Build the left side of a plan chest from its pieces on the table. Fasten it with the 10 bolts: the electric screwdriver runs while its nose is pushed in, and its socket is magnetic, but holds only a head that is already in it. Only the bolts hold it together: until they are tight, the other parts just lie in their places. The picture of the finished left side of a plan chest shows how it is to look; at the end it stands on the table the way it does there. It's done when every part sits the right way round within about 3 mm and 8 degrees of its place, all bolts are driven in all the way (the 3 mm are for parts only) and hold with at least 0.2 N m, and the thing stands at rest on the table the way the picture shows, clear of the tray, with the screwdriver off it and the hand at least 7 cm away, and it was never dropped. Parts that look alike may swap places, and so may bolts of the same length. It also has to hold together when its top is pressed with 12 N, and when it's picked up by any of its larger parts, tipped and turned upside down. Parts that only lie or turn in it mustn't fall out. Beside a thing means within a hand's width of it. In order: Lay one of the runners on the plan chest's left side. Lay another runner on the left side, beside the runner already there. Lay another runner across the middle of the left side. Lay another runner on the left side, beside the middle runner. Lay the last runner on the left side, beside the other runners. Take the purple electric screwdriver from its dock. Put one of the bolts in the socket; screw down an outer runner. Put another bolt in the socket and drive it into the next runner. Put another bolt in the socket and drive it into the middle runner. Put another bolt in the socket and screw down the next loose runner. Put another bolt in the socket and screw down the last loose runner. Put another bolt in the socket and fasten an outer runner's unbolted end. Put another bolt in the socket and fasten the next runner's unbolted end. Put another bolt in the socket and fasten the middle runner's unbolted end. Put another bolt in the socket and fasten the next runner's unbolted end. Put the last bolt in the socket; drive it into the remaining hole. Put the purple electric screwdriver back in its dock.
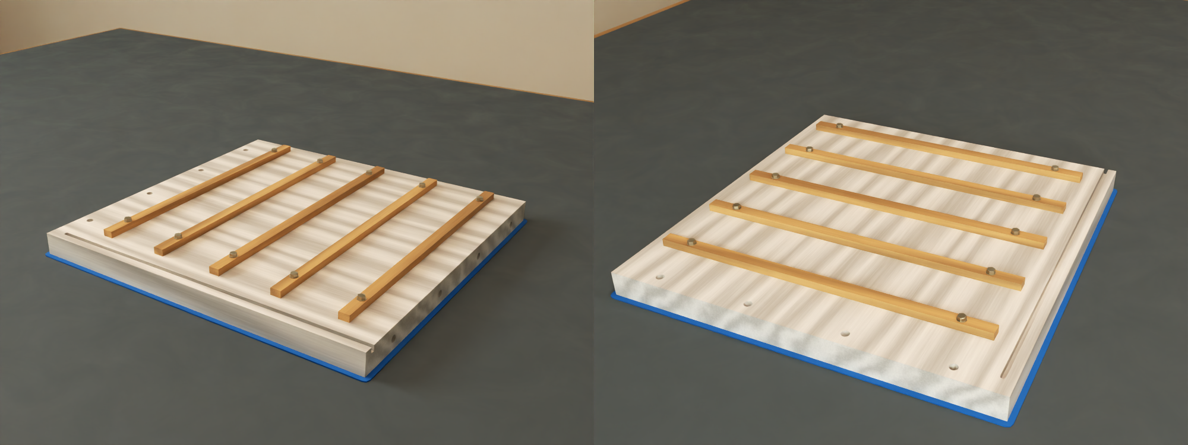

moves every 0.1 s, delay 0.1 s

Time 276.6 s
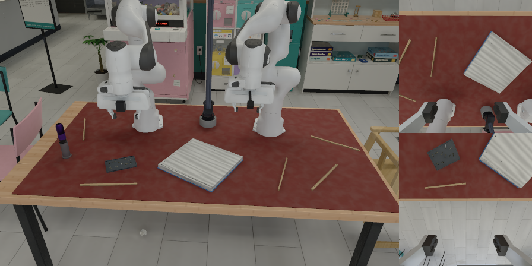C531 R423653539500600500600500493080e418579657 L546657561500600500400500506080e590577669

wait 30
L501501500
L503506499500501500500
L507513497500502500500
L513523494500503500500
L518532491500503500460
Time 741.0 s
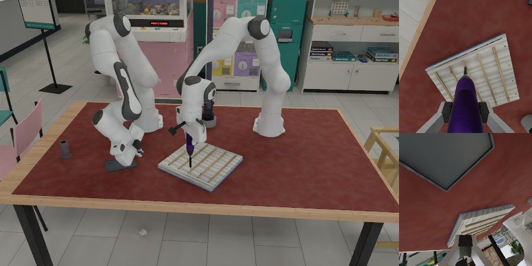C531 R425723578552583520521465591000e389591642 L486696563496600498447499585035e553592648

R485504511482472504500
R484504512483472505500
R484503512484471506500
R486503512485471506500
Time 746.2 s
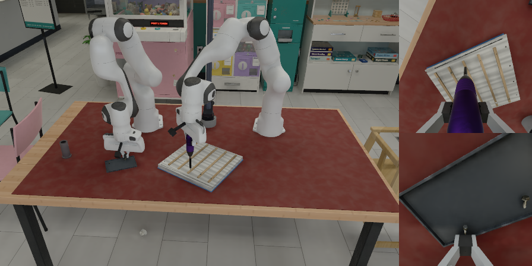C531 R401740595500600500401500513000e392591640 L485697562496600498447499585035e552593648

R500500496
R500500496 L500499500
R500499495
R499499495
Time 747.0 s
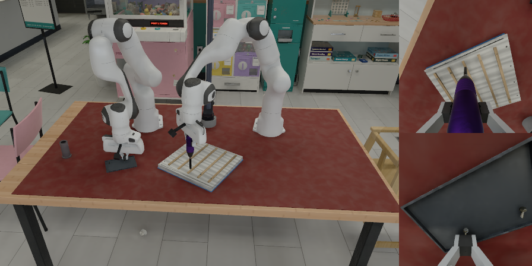C531 R401740592500600500401500513000e392591639 L486698563496600498447499585035e552593648

R500500496
R500498497
R500497499500500500514
R500496501500500500510
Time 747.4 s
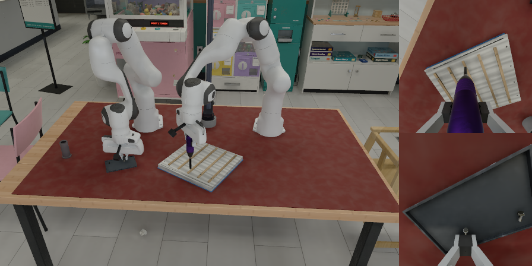C531 R401739590500600500401500513000e391591639 L486698563496600498447500585035e552593648

R500496502
R500496501
hold
R500500500
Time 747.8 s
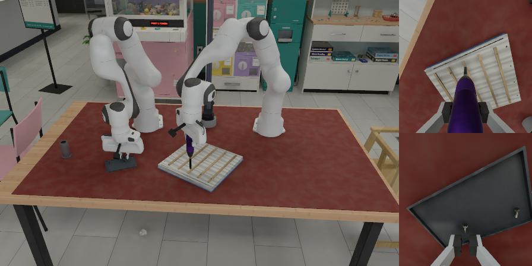C531 R401738591500600500401500513010e392590641 L486698563496600498447499585035e552593648

hold
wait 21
R500501500
R500504500
R500506501 L500500500
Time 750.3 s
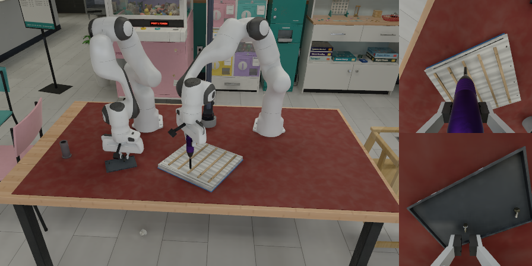C531 R401738591500600500401500513010e392590641 L486698563496600498447500585035e552593648

R500506501 L500501500
R500505500 L500502500
R500504499
L500501499
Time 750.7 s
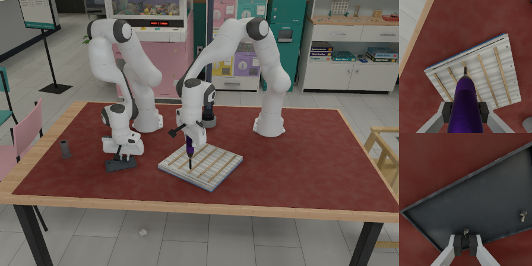C531 R401741591500600500401500513010e391592638 L486698563496600498447499585035e552593648

hold
hold
L500499500
hold
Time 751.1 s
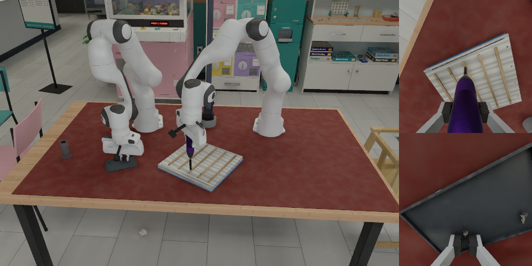C531 R401741591500600500401500513010e391592638 L486699562496600498447499585035e551593647

hold
L500499500499500500500
hold
hold
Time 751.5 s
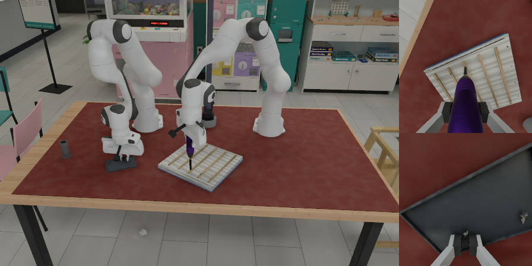C531 R401741591500600500401500513010e391592638 L486699563496600498447500585035e551593648

hold
hold
hold
hold
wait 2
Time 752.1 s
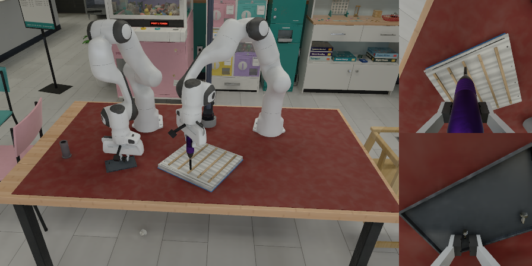C531 R401741591500600500401500513010e391592638 L486699563496600498447500585035e551593648

hold
hold
hold
hold
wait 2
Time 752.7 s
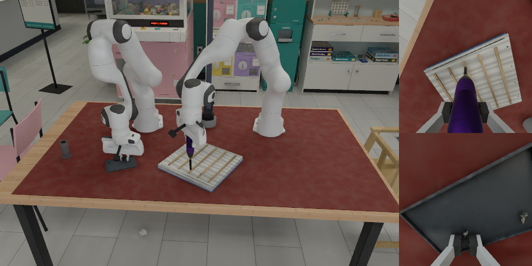C531 R401741591500600500401500513010e391592638 L486699563496600498447500585035e551593648

hold
hold
R500500500500500500497
R500500500500500500509
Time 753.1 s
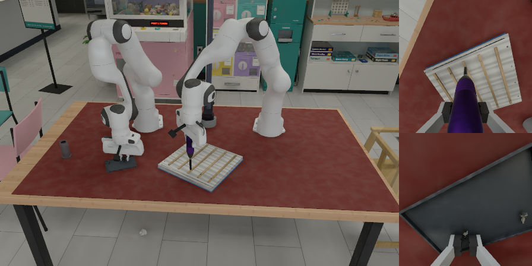C531 R401741591500600500401500513010e391592638 L486699563496600498447500585035e551593648

R500500500500500500497
hold
R500500500500500500497
R500500500500500500497
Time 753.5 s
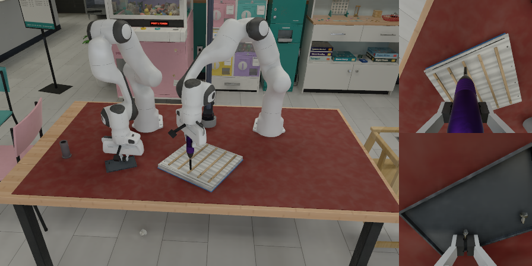C531 R401741591500600500401500513002e391592638 L486699563496600498447500585035e551593648

hold
hold
R500500500500500500509
hold
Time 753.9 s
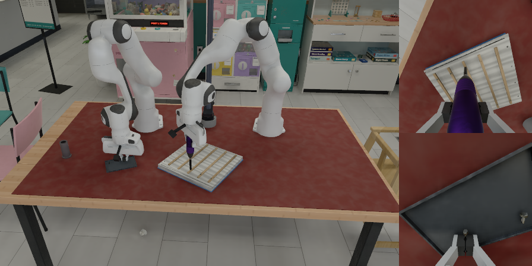C531 R401741591500600500401500513001e391592638 L486699563496600498447500585035e551593648

hold
hold
hold
hold
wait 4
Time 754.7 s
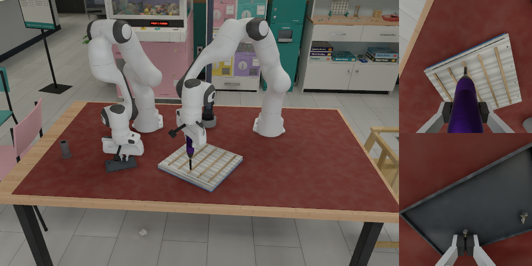C531 R401741591500600500401500513002e391592638 L486699563496600498447500585035e551593648

hold
hold
hold
hold
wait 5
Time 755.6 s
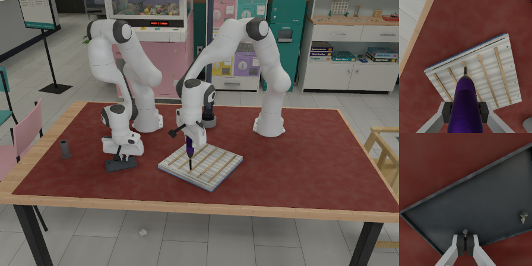C531 R401741591500600500401500513002e391592638 L486699563496600498447500585035e551593648

hold
hold
hold
hold
hold
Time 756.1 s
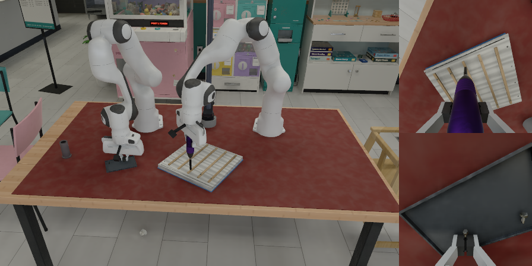C531 R401741591500600500401500513002e391592638 L486699563496600498447500585035e551593648

hold
hold
hold
hold
hold
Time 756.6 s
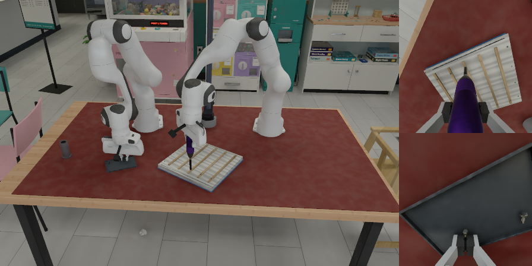C531 R401741591500600500401500513002e391592638 L486699563496600498447500585035e551593648

hold
hold
hold
hold
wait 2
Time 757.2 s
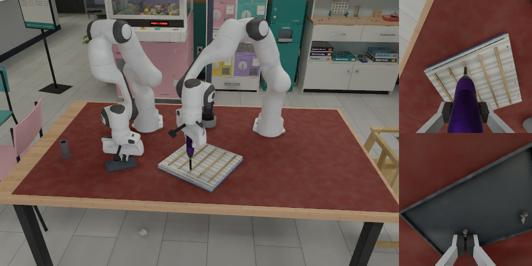C531 R401741591500600500401500513002e391592638 L486699563496600498447500585035e551593648

R500498500500500500490 L500500500
R500494500 L500502500
R501488499500501500500 L500504500
R502482499500503499500 L500505500
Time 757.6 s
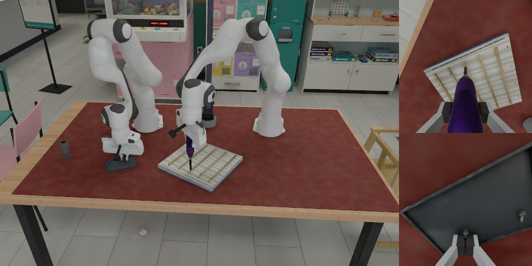C531 R401740591500600500401500513001e391591639 L486699563496600498447500585035e551593648

R503479498501506498500 L501505500
R504479496502512496500 L501506500
R507483495503519495500 L501506500
R510489494505525493500 L501506500
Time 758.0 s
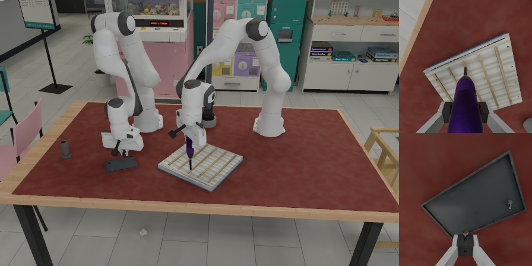C531 R402731590503600501403503523001e395586647 L486700562496600498447499585035e551593647

R513494493507529492500
R514496492508532492500
R514496491509532492500
R513496491510531492500 L501505500
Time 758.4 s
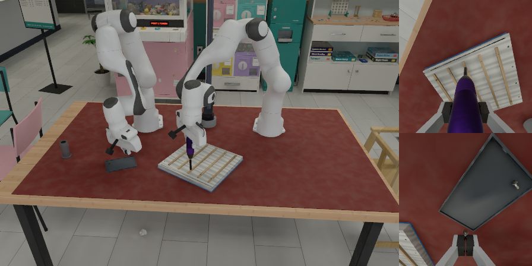C531 R407728587516599506422508562001e395585650 L486700563496600498447500585035e551594647

R513496490512531492500
R514496490513531493500 L500505500
R514496491515531494500
R513496491516530494500 L500505500
